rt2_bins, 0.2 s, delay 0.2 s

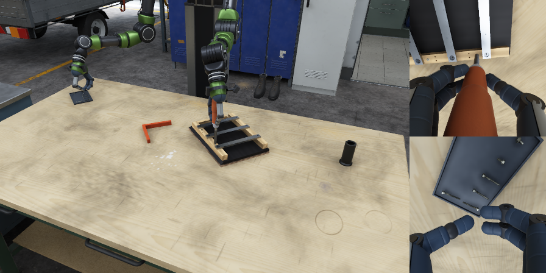R 535 -416 52, 4 14 -99, -100 4 -3, 8, tips 0 -13 129, 12 12 131, -12 12 131. L 739 387 157, 1 -3 -100, 79 61 -1, 19, tips 0 17 144, 12 -20 146, -12 -19 146. Base. Camera 1759 776 764, -78 -33 -53, -39 92 0

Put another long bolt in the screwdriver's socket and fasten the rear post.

0 128 128 128 128 128 128 239 128 128 128 128 128 128 128 128 128 128 128 123 128 128 128 246 128 128 128 128 128 128 128 128 128 128 128 128
